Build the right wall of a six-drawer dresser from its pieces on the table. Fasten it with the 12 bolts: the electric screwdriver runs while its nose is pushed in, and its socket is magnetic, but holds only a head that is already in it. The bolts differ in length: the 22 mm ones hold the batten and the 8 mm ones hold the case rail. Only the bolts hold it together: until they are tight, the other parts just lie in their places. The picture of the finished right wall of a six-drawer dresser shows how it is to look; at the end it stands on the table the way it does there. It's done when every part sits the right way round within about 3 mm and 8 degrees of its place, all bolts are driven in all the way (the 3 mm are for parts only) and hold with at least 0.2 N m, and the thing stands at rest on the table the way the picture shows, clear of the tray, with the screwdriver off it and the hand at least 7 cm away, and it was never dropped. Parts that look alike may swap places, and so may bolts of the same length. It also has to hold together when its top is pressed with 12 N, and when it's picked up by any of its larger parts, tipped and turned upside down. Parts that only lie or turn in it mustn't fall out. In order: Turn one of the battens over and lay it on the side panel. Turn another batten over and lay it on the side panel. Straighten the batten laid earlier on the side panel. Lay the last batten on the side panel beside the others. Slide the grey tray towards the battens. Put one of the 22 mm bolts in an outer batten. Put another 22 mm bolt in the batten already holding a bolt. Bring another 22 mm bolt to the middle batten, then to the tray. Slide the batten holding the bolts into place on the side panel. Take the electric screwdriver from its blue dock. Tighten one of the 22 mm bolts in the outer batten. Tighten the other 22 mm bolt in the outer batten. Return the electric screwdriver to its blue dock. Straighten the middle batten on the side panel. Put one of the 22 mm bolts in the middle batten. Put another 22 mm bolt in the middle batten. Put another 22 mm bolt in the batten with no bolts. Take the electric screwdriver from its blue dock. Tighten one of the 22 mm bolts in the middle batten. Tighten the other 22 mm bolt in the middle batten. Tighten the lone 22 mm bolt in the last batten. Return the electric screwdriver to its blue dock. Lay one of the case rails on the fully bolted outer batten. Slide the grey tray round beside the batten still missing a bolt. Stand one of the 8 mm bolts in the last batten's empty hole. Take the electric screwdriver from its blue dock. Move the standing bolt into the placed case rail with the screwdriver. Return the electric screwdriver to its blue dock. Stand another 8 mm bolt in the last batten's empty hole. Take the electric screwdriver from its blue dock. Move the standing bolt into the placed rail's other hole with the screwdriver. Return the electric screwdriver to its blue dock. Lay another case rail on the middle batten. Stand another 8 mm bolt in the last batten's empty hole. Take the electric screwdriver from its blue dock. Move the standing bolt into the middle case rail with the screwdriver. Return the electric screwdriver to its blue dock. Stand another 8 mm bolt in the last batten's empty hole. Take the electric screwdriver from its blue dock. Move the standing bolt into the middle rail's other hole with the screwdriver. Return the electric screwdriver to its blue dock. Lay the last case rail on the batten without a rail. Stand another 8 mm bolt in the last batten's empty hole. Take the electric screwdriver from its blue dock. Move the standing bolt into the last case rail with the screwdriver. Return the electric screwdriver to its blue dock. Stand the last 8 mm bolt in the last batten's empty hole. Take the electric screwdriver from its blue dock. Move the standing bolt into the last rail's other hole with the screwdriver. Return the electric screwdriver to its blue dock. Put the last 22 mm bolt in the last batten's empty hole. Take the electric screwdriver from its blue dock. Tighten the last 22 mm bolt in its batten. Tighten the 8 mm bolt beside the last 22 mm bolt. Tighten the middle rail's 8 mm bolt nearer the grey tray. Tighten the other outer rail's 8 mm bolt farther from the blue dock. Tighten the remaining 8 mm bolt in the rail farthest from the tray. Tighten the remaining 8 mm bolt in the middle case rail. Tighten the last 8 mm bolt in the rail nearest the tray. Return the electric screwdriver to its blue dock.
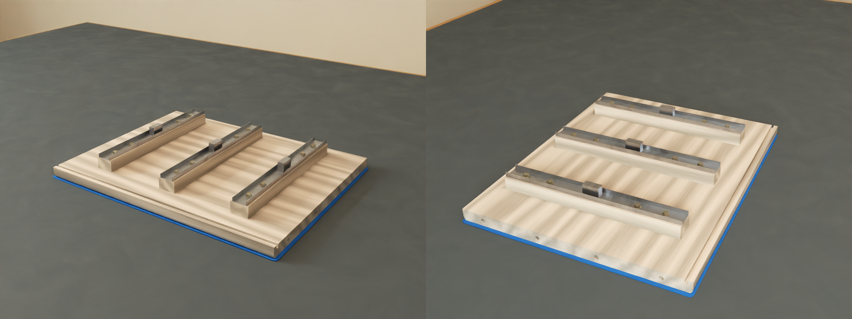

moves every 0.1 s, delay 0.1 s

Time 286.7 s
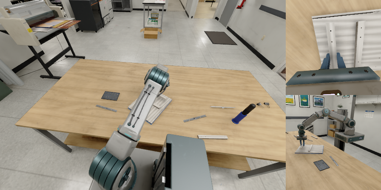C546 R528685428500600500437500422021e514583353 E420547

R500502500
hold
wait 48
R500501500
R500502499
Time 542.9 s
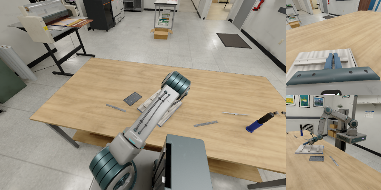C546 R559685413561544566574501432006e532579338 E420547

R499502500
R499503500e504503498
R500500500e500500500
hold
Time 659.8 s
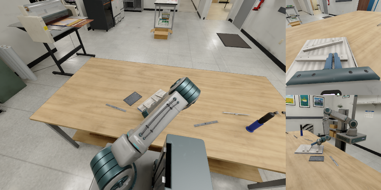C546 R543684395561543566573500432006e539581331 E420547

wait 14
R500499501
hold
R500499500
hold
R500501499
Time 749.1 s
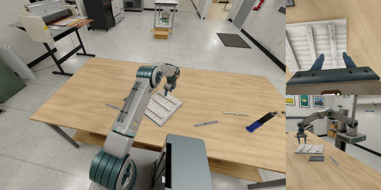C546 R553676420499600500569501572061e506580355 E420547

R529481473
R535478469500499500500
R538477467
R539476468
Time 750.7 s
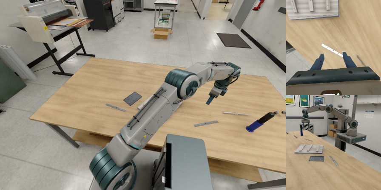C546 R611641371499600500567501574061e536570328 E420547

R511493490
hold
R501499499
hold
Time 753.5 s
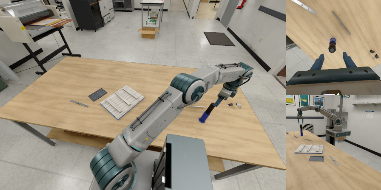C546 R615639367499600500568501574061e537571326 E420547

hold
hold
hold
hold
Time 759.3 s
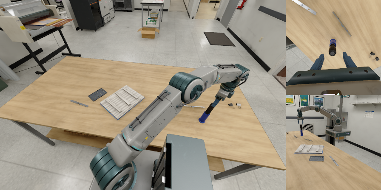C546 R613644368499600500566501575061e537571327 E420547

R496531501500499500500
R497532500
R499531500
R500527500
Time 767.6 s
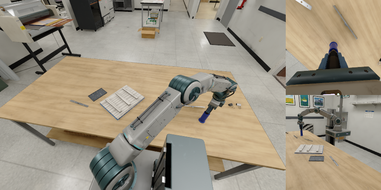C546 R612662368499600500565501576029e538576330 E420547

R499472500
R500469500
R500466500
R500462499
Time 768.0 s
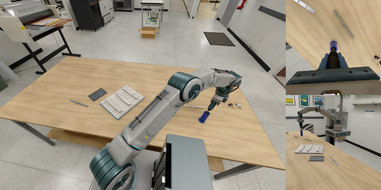C546 R612649368499600500565501576029e536571328 E420547

R500457499
R499456500
R497460502
R490467504
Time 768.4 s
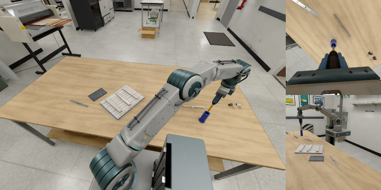C546 R611632368499600501565500576029e534566326 E420547

R480476508
R470486513
R463496518
R458503520
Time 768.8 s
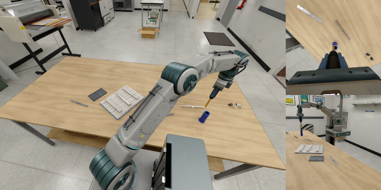C546 R603626372499600501565500576029e529560327 E420547

R453506520
R451508520e469479504
R451508520
R451509520
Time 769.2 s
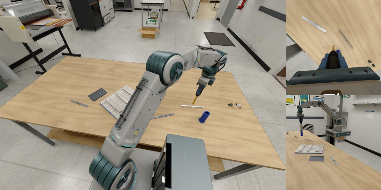C546 R582630381499600500565500576029e513550330 E420547

R450510521
R449510522
R450509522
R451508522
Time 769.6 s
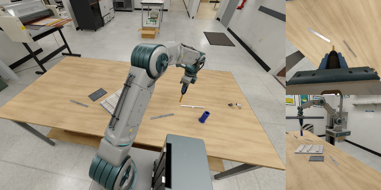C546 R564633388499600500565501576029e504546332 E420547

R451508523
R451509524e479498506
R450509523
R450509522
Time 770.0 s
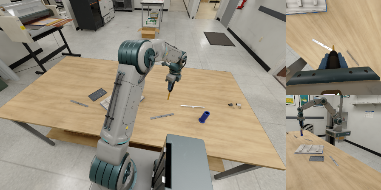C546 R541638399499600500565501576029e492544335 E420547

R450510522
R450511522
R450511522
R450509522
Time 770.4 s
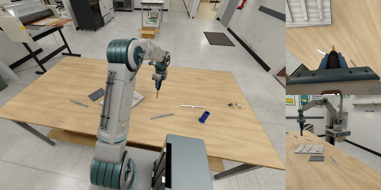C546 R521642407499600500565501576029e482546338 E420547

R450509522e480506509
R451509522
R452508522
R453508521
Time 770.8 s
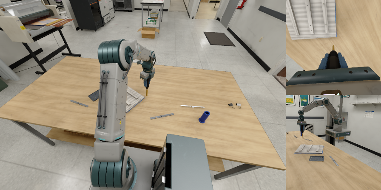C546 R503646415499600500565501576029e476548341 E420547

R453508521
R457509519
R464510516
R474510511
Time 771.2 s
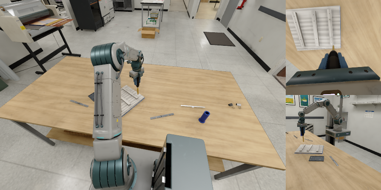C546 R484650424499600500565501576029e466554347 E420547

R485507507
R494504503
hold
R500500500
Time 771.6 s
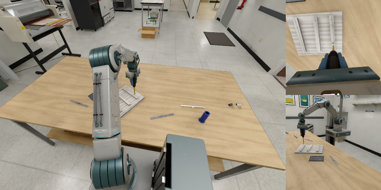C546 R480653426499600500565501576029e464556348 E420547

hold
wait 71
R499499500
R498500501
R497502502
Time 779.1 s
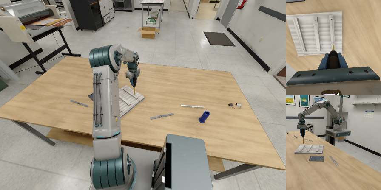C546 R479653426499600500565501576029e463556348 E420547

R497502502
R497502502
R497502502
R496502502
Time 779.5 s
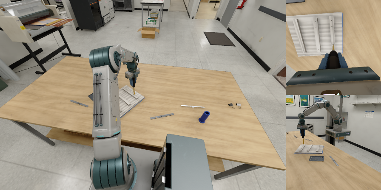C546 R478654427499600500565501576029e463557349 E420547

R496502502
R497501502
R499501501
R500500500
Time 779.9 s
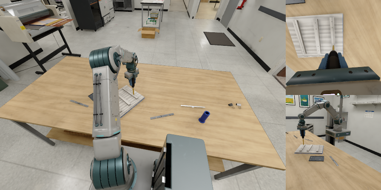C546 R477655428499600500565501576029e462559350 E420547

R500500499
R500500499
R500501500
Re504501501
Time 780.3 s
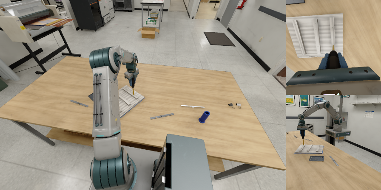C546 R477656428499600500565501576029e462559350 E420547

R500501500
R500499499
hold
hold
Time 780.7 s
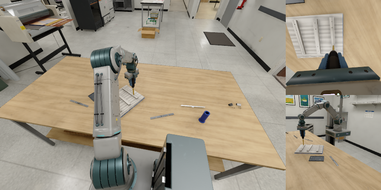C546 R477656428499600500565501576029e463558350 E420547

hold
hold
R500499500
hold
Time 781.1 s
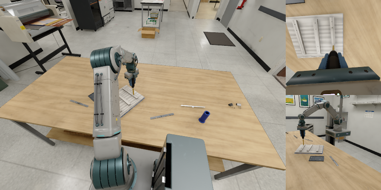C546 R477656428499600500565501576029e463558350 E420547

hold
hold
hold
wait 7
R500499500500496500500
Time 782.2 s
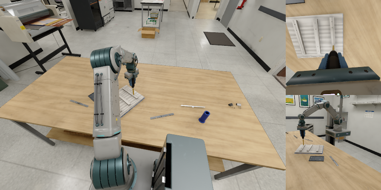C546 R477656428499600500565501576029e463558350 E420547

R500499500500489500500
R500500500500483500500
R501500498500481500500
R501500498500481500500
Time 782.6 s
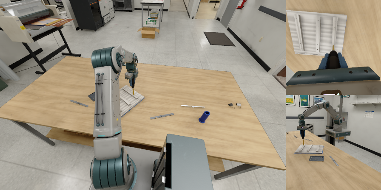C546 R477656428499600500549501587029e465558350 E420547

R499500499500482500500
R499500500499482499500
R501501499499482499500
R501501499500481500500
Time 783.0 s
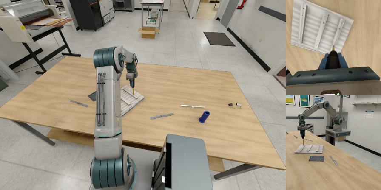C546 R477656428500600499525501597029e466558350 E420547

R501500500500481500500
R500500501500482500500
R501500500500482500500
R501500499500482500500
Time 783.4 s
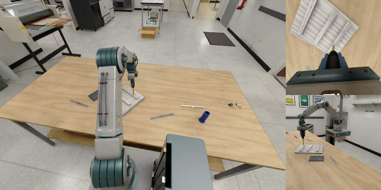C546 R477656428499600499499501600029e469558350 E420547

R500500500500481499500
R499500500500481499500
R500499500500482500500
R501499499500487500500
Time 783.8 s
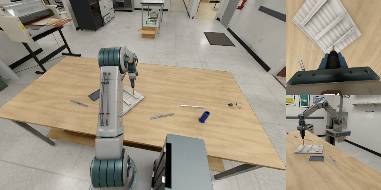C546 R477656428499600499473501596029e471558350 E420547

R501499500500493500500
hold
hold
hold
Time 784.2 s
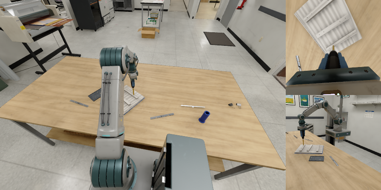C546 R477656428499600499467501594029e471558350 E420547

Re479501501
hold
hold
hold
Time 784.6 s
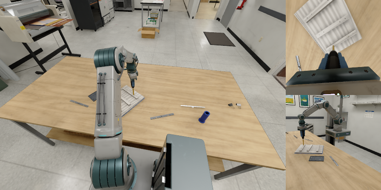C546 R477657428499600499467501594029e467558350 E420547

hold
hold
hold
hold
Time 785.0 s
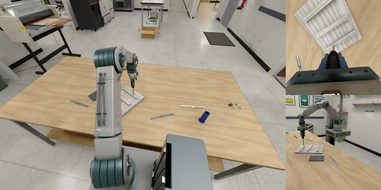C546 R477657428499600499467501594029e466558350 E420547

hold
hold
hold
R500501499
R500503499500501499500
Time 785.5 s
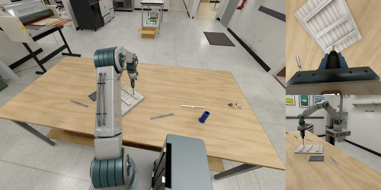C546 R477657428499600499467501594029e466558350 E420547

R500505499
R500506500
hold
R500504500500501500500
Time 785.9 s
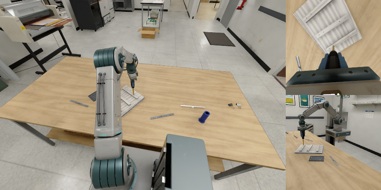C546 R477657428499600499468501595029e466559351 E420547

hold
hold
R500504500
R500505500
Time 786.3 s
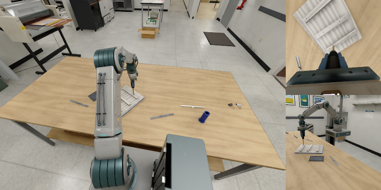C546 R477657428499600499469501595029e466559351 E420547

R500505500500501499500
hold
hold
hold
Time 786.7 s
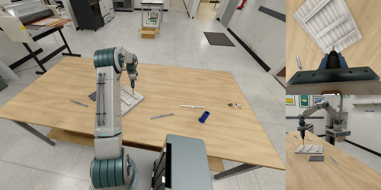C546 R477658428499600499469501595029e466559351 E420547

R501504499500501500500
R500505499
hold
R500505500500501499500
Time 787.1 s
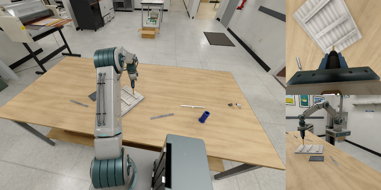C546 R477658428499600499470500595029e466559351 E420547

hold
hold
hold
hold
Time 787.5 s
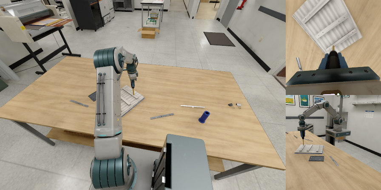C546 R477658428499600499471500596029e466559351 E420547

R500505500500501499500
hold
hold
hold
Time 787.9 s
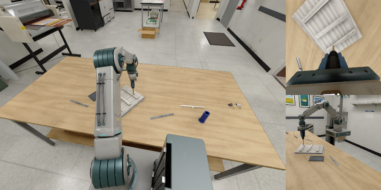C546 R477658428499600499472501596029e465559351 E420547

R500505500500501500500
hold
hold
hold
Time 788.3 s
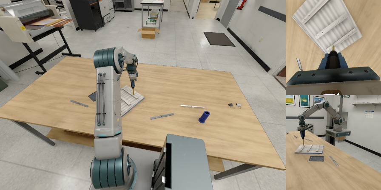C546 R477658428499600499473500596029e466559351 E420547

R500505500500501499500
hold
hold
hold
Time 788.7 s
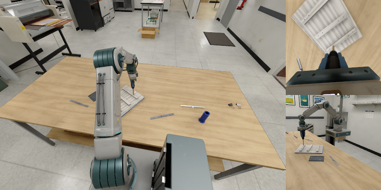C546 R477658428499600499474501597029e465559351 E420547

hold
R500505500500501499500
hold
hold
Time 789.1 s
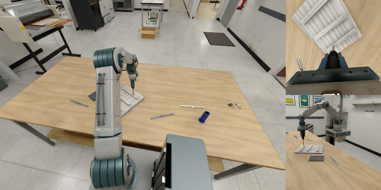C546 R477658428499600499475501597029e465559351 E420547

R501505500500501500500
hold
hold
R500505500
